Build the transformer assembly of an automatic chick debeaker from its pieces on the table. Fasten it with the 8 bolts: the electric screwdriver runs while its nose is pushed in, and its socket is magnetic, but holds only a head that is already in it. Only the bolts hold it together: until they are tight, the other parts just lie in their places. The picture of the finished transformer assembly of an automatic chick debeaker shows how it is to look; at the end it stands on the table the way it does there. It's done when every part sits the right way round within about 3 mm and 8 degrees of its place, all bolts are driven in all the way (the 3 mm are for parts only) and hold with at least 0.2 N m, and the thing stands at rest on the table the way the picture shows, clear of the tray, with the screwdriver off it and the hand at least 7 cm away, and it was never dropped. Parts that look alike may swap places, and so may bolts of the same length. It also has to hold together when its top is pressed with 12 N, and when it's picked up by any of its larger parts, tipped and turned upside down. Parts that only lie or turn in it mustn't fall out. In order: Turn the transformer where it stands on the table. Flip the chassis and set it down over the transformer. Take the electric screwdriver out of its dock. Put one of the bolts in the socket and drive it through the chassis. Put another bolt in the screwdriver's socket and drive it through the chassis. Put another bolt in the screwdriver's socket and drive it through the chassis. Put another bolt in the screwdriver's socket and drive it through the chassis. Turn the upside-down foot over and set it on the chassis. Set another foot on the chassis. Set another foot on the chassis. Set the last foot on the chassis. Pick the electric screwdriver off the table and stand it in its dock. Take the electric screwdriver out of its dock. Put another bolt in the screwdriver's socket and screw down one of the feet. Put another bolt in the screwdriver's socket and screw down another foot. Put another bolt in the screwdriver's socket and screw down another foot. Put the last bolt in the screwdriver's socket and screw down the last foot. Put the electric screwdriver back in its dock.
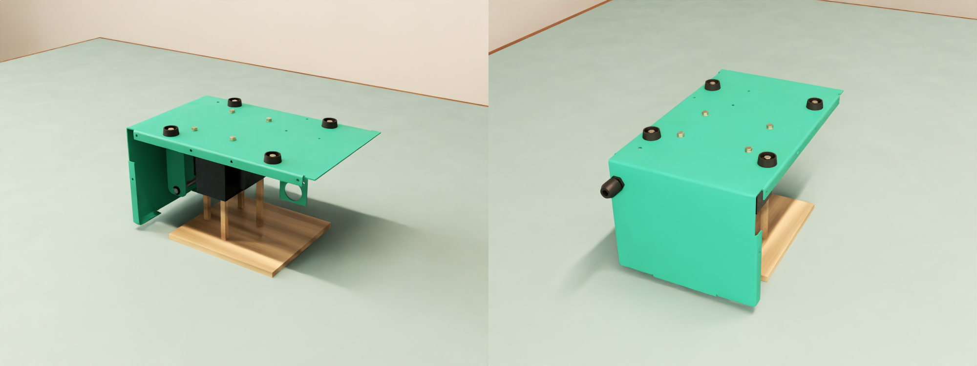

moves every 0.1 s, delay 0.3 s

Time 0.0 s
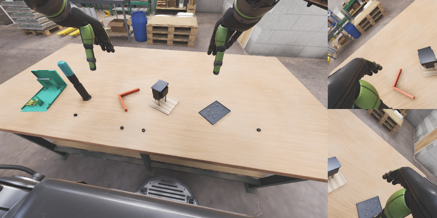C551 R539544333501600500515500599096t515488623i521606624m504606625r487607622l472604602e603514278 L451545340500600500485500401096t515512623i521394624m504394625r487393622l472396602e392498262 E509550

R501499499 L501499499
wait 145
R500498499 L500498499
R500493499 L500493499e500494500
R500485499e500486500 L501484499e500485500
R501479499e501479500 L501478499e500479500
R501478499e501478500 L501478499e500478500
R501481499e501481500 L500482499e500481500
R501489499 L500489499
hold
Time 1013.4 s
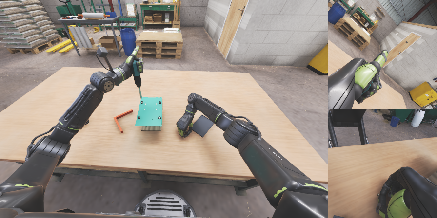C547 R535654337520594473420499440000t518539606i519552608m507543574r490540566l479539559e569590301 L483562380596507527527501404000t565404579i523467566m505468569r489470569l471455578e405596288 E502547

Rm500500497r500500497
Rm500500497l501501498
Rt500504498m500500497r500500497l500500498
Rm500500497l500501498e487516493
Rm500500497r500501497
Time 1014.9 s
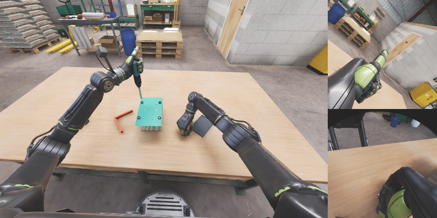C547 R536651336520594473420500440000t518539606i519551608m507544565r490542558l479541553e570593299 L483562380596507527527501404000t565404579i523467566m505468569r489470569l471455578e405596288 E502547

Rm500500501
hold
hold
hold
hold
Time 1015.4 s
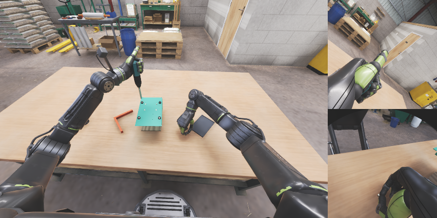C547 R536647336520594473420500440000t518539606i519551608m507544566r490542559l478541554e572591300 L483562380596507527527501404000t565404579i523467566m505468569r489470569l471455578e405596288 E502547

hold
hold
hold
Ri500497499
hold
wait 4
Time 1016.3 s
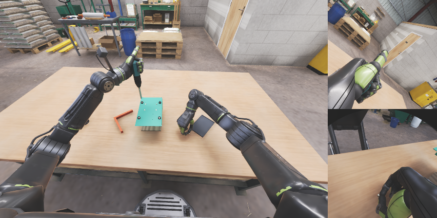C547 R535647336520594472420499440000t517538606i519551608m507544567r490542559l478541554e572591300 L483562380596507527527501404000t565404579i523467566m505468569r489470569l471455578e405596288 E502547

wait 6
R501498499
R501497499500502500500
R500496499500504500500
R500496499499508500500
R500495500499511500500
R500493501499515499500
R500491501498517499500
R501490501498518500500
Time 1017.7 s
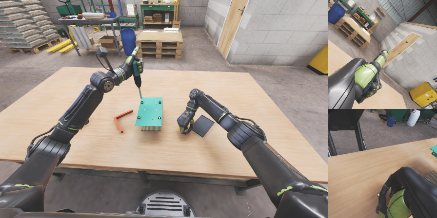C547 R535646336518594470416499446000t517538606i519551608m507544567r490542559l478541554e573591299 L483562380596507527527501404000t565404579i523467566m505468569r489470569l471455578e405596288 E502547

R500491501498518500500
R501491501498518500500
R500491501498518500500
R500491501498518499500
R500491501498518500500
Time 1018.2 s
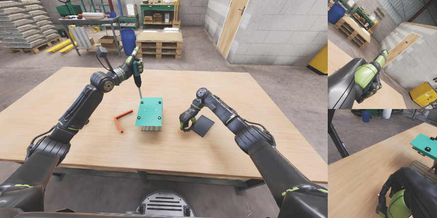C547 R535642337509593463403499474000t517538606i519551608m507544567r490542559l478541554e580593296 L483562380596507527527501404000t565404579i523467566m505468569r489470569l471455578e405596288 E502547

R500491501497518501500
R500491501496518501500
R501491501495518501500
R500491501495517502500e512501492
R500491501494517502500
